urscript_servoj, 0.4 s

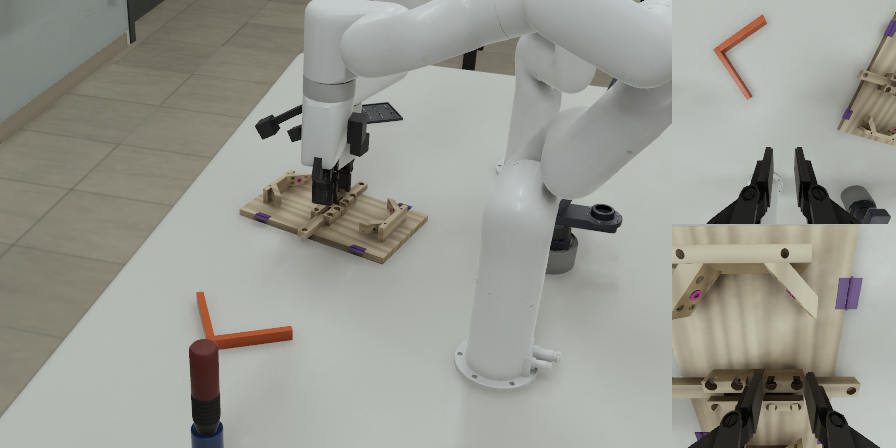R joints 39 11 -2 135 -1 33 55, 408 -60 55, 1 0 -100, -29 -96 0, 43. L joints 4 -35 7 147 4 67 9, 353 263 230, 0 0 -100, 0 -100 0, 22. Camera 65 1464 896, 19 -84 -51, -97 -24 4
servoj([0.6889, 0.1999, -0.0264, 2.3602, -0.0091, 0.5740, 0.9659]) # right
rq_move(131) # right
servoj([0.0762, -0.6029, 0.1307, 2.5710, 0.0760, 1.1703, 0.1528]) # left
rq_move(192) # left

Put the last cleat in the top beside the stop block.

servoj([0.6893, 0.2011, -0.0254, 2.3626, -0.0091, 0.5695, 0.9664]) # right
rq_move(88) # right
